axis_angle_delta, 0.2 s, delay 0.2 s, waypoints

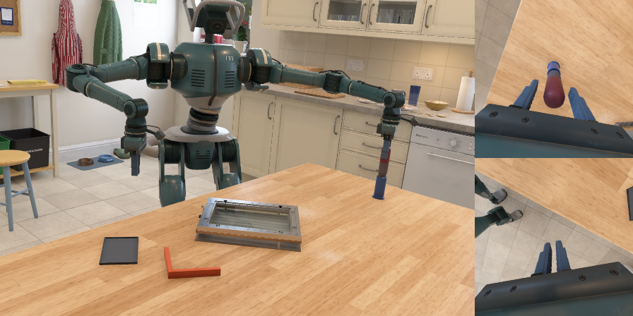R 436 -333 131, 0 0 -100, 94 -34 0, 10. L 459 611 180, 1 1 -100, 75 -66 0, 60. Base. Camera 1896 -492 614, -91 32 -28, 31 95 7

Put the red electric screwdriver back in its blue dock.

right position: 0.0 0.1 0.0; rotation: 0.73 -0.55 -0.40 0.2; gripper: 1.0
left position: 0.1 0.0 6.1; rotation: 0.11 0.99 0.10 0.7
base: 0.0 0.0 0.0
